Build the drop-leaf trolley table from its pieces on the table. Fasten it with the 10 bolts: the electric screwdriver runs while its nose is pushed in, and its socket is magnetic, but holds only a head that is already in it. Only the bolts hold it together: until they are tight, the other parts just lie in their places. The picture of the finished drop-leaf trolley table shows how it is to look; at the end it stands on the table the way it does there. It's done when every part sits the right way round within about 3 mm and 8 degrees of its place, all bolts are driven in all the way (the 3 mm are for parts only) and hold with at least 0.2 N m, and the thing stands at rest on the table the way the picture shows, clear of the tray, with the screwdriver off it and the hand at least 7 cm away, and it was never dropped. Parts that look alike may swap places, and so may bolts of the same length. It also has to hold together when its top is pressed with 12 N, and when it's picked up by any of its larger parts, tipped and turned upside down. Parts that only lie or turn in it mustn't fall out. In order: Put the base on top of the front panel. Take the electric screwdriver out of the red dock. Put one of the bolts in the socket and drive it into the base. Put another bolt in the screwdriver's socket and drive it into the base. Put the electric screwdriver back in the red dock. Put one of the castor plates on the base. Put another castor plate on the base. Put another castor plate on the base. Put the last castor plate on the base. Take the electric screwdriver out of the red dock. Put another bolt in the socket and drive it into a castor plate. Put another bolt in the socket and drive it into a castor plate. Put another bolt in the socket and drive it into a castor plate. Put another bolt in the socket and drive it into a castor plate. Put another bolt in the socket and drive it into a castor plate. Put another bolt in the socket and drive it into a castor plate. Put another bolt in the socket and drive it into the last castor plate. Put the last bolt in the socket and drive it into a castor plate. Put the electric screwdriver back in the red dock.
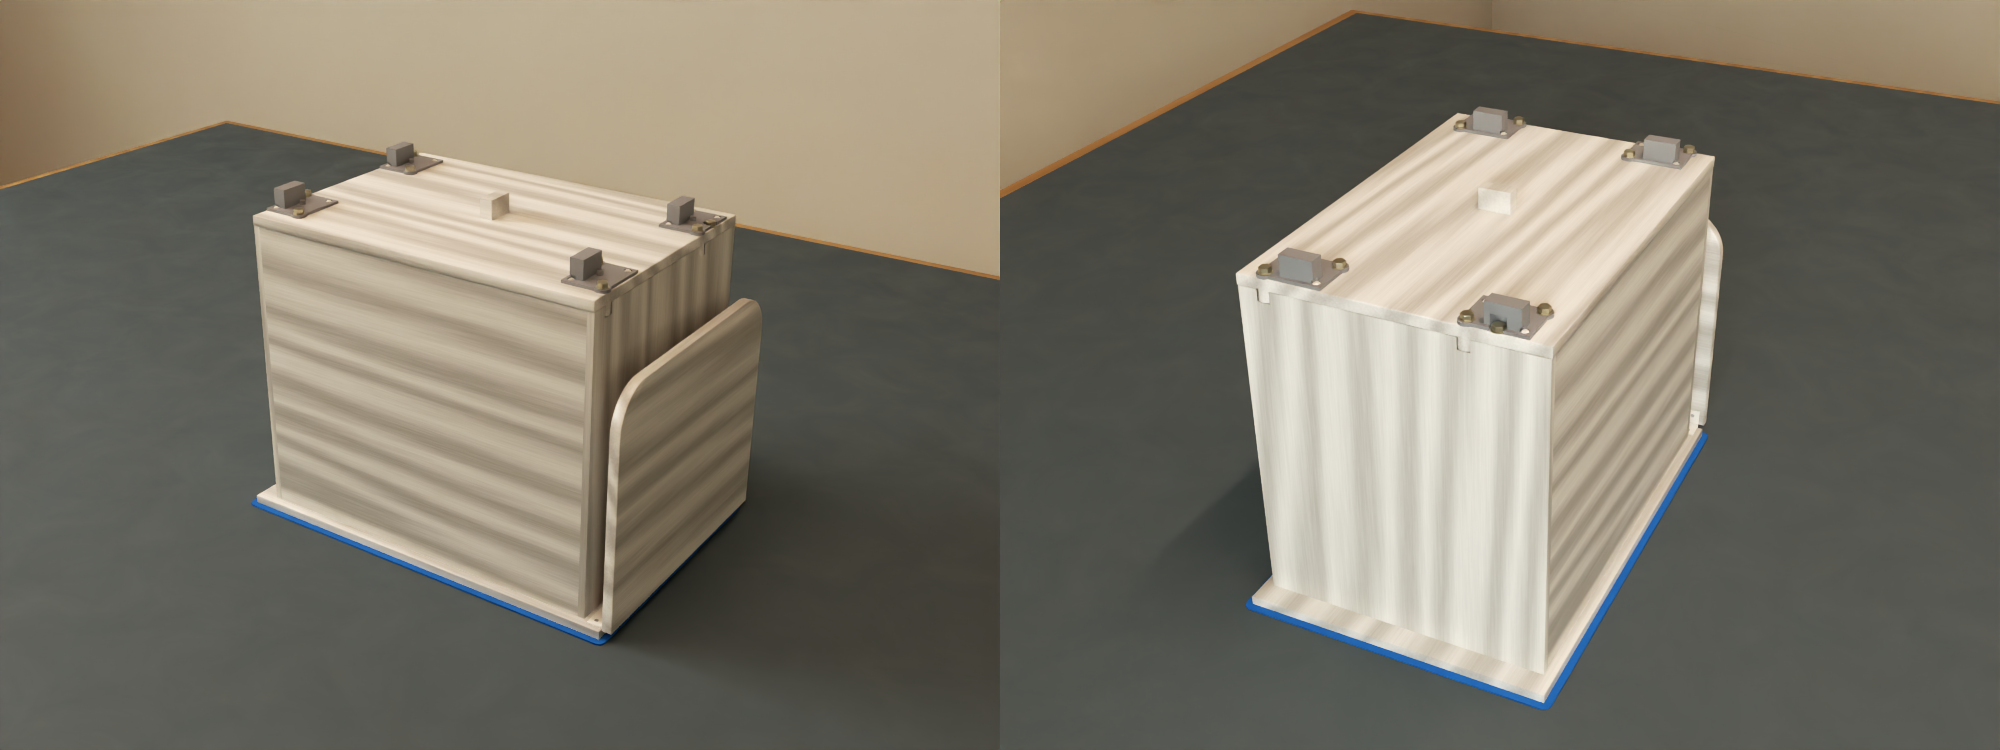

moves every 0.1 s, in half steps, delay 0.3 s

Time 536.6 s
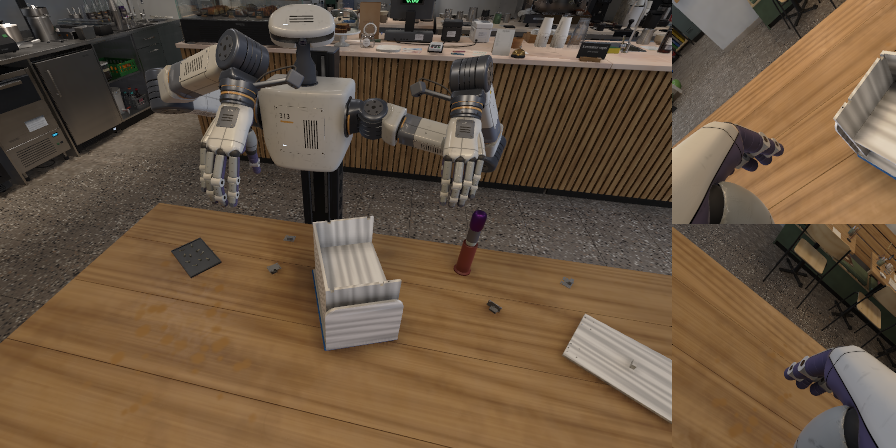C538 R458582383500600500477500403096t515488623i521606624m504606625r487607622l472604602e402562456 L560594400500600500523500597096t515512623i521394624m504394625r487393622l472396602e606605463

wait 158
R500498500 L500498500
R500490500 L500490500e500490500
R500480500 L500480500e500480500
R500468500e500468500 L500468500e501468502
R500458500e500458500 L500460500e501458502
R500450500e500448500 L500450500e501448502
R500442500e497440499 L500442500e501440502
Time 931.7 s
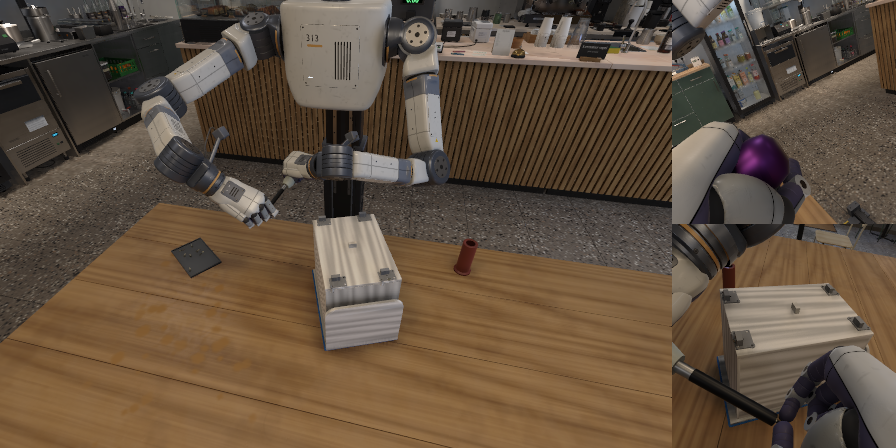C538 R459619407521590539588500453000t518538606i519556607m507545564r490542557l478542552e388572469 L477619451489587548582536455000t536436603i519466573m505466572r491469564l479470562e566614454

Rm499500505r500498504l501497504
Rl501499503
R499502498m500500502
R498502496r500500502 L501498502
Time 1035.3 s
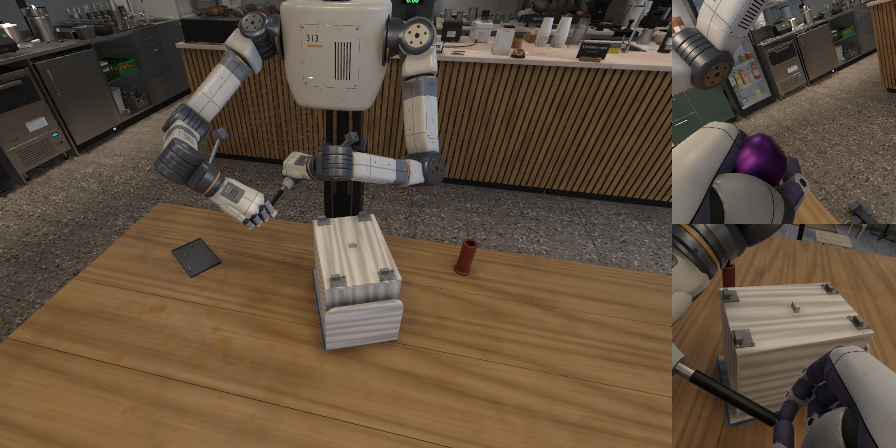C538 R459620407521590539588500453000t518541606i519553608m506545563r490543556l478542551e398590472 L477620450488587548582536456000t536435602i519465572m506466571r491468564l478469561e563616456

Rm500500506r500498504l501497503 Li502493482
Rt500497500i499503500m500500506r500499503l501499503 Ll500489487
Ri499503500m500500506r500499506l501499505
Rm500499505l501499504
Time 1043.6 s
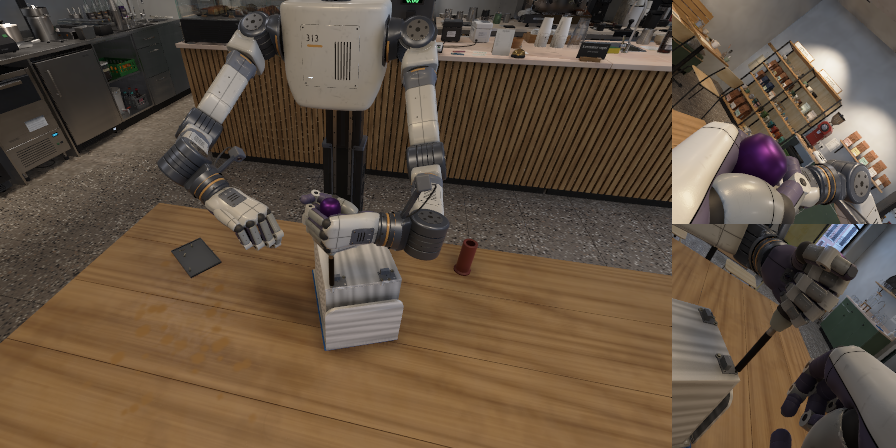C538 R468610368529594481579466449003t518533606i518560608m506544574r490541566l479539560e410590462 L487584370422490562562509578000t537435603i520465572m505466571r491468564l479469561e559601437

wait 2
Lm501489487
hold
Lt497494496
L500504500l500491488
L500506500
L500508500
L500510500r499490492
Lt497495497
L499510498
L499510498m502489486
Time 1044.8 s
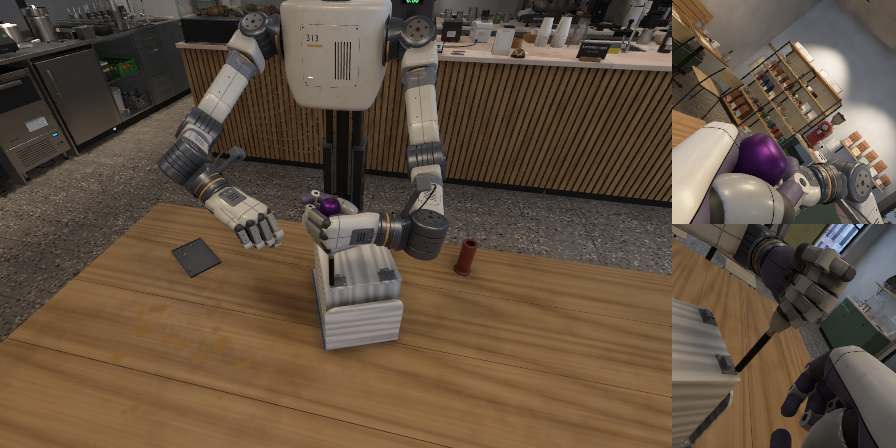C538 R468610368529594481579466449003t518533606i518560608m506544574r490541566l479539560e410590462 L487584370422491562562510578000t537435602i520465572m505466571r491468564l478469561e559601438

L499510498
L500510500l499491489
hold
L499510498
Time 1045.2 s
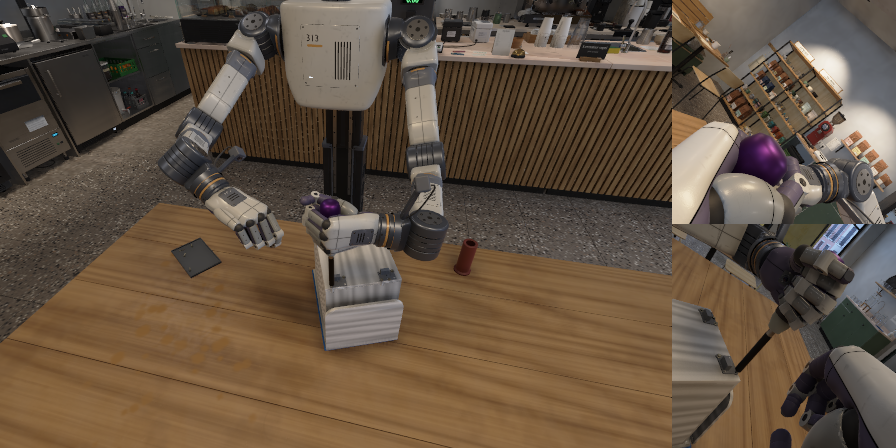C538 R468610368529594481579466449003t518533606i518560608m506544574r490541566l479539560e410590462 L487585370422491562562510578000t536435602i520465572m506466571r491468564l479469561e559601438

L497510499
L497512499l500491488
hold
Lm501489486
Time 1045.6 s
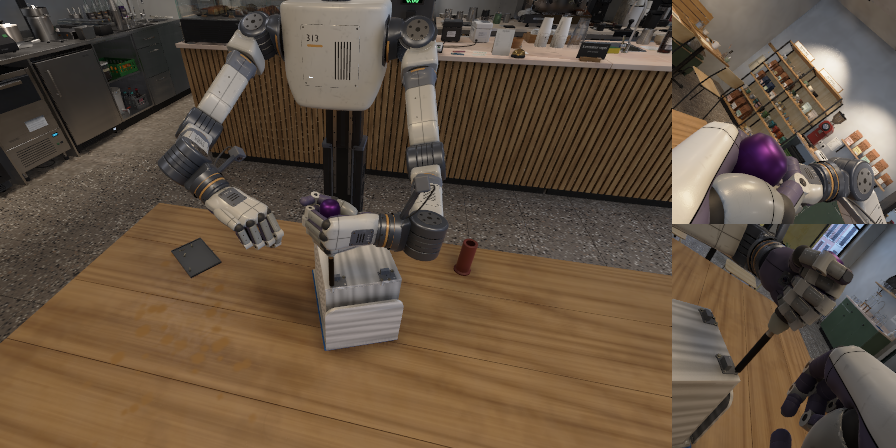C538 R468610368529594481579466449003t518533606i518560608m506544574r490541566l479539560e410590462 L487585370422491562562510578000t536435602i520465572m506466571r491468564l478469561e559601438

hold
L500510500
L500512500
hold
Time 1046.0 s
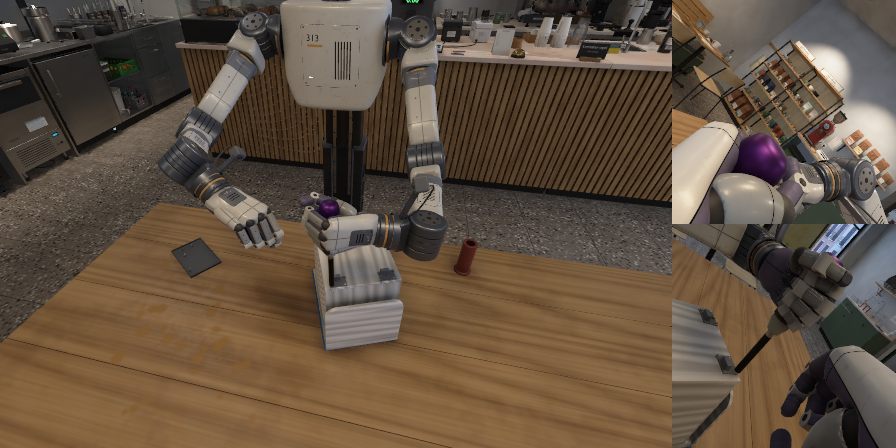C538 R468610368529594481579466449003t518533606i518560608m506544574r490541566l479539560e410590462 L487585371422492562562510578000t536435602i520465572m506466571r491468564l478469561e559601438

hold
hold
L499512498
hold
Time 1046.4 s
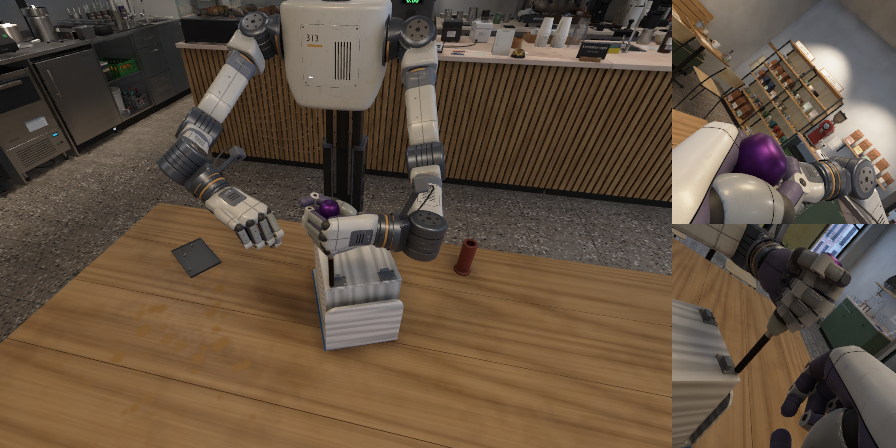C538 R468610368529594481579466449003t518533606i518560608m506544574r490541566l479539560e410590462 L487586371422492562562510578000t536435602i520465572m506466571r491468564l478469561e559601438

hold
Lt498496498
L501512497
hold
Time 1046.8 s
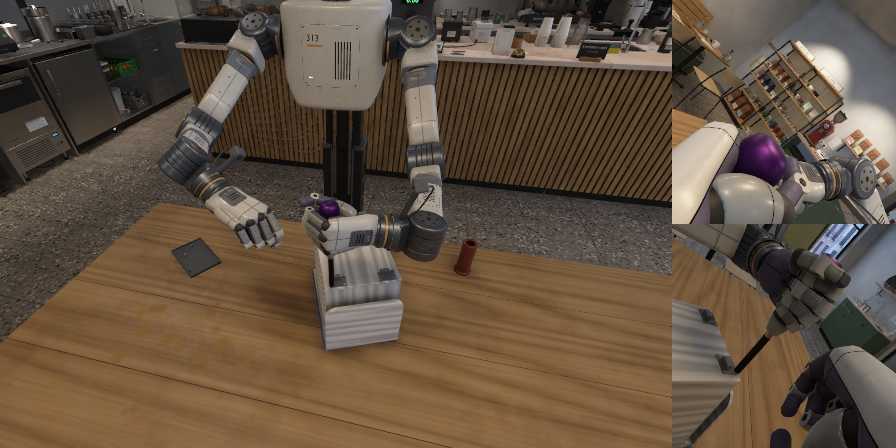C538 R468610368529594481579466449003t518533606i518560608m506544574r490541566l479539560e410590462 L487586371422492562562510578000t536435602i520465572m506466571r491468564l478469561e559601438

hold
L499512498
hold
hold
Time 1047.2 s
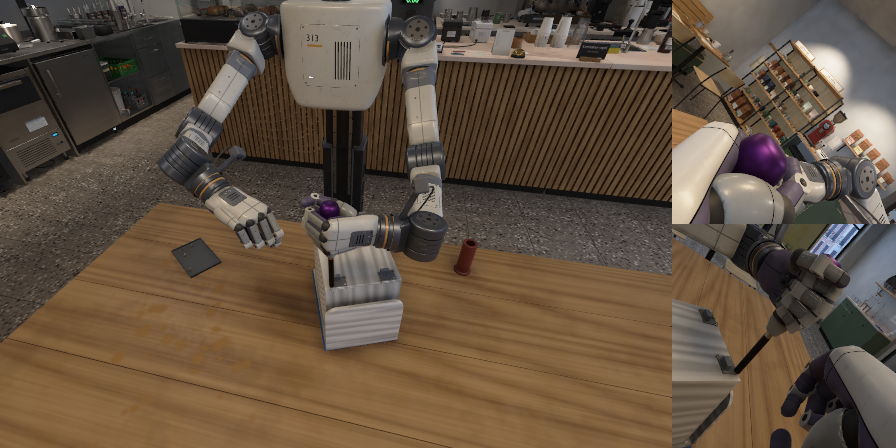C538 R468609368529594481579466449003t518533606i518560608m506544574r490541566l479539560e410590462 L487586371422492562562510578000t537435602i520465572m506466571r491468564l478469561e559601438

L499512498l500490488
hold
L499512498
hold
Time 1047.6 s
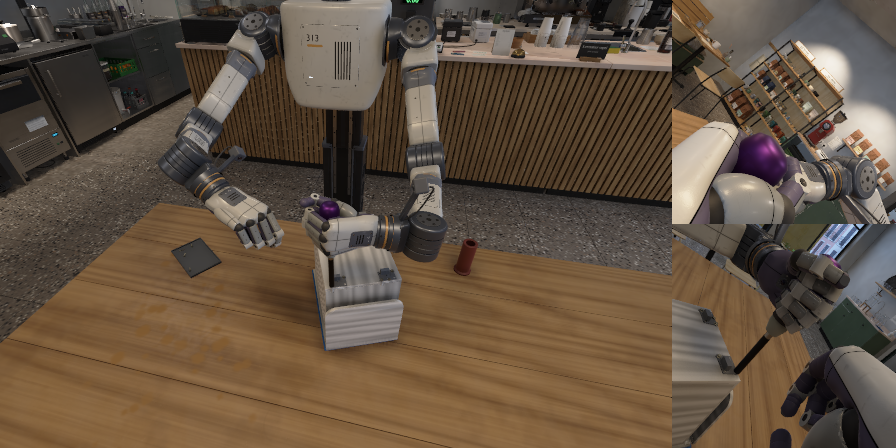C538 R468610368529594481579466449003t518533606i518560608m506544574r490541566l479539560e410590462 L487586371422492562562510578000t537435602i520465572m506466571r491468564l479469561e559601438

hold
L499512498t497495497
hold
hold
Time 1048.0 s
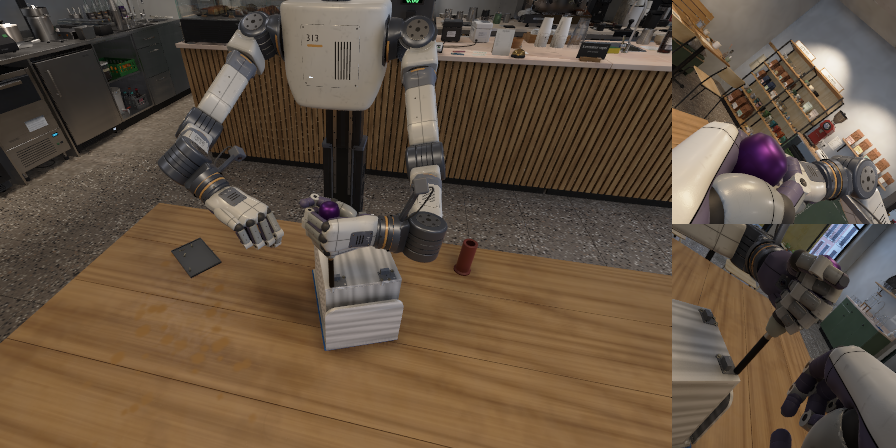C538 R468610368529594481579466449003t518533606i518560608m506544574r490541566l479539560e410590462 L487586371422492562562510578000t537435602i520465572m506466571r491468564l479469561e559601438

L499514498
hold
L499512498m500489486
hold
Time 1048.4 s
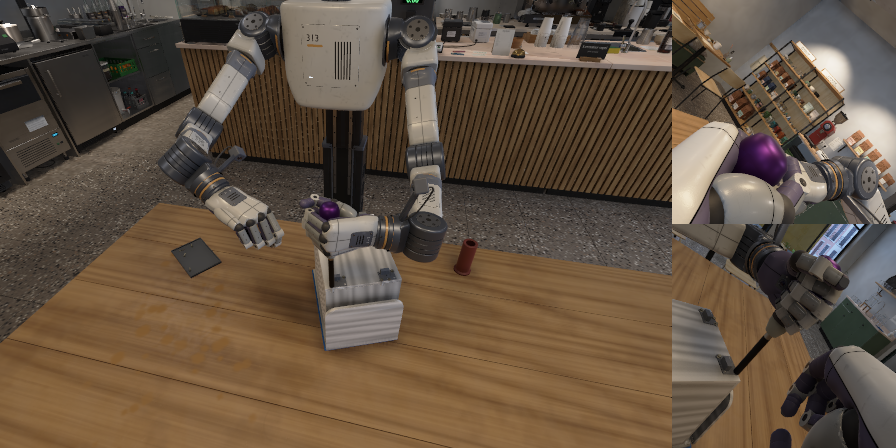C538 R468609368529594481579466449003t518533606i518560608m506544574r490541566l479539560e410590462 L487586371422492562561510578000t537435602i520465572m506466571r491468564l479469561e559602438

hold
hold
hold
Lm501489486
